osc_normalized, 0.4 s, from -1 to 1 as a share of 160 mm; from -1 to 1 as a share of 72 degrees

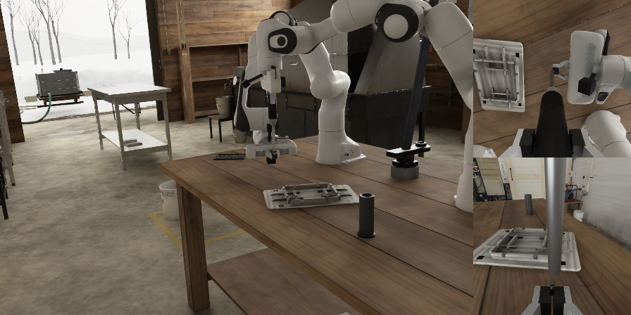R 419 -253 103, 33 93 -13, 94 -34 0, 2. L 426 -242 319, 0 0 -100, -34 -94 0, 32. Camera 1281 1202 523, -42 -87 -24, -89 45 -6

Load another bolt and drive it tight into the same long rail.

[0.008, 0.019, 0.000, 0.000, 0.000, 0.000, 1.00, 0.001, 0.001, -0.006, 0.000, 0.000, 0.000, 0.99]
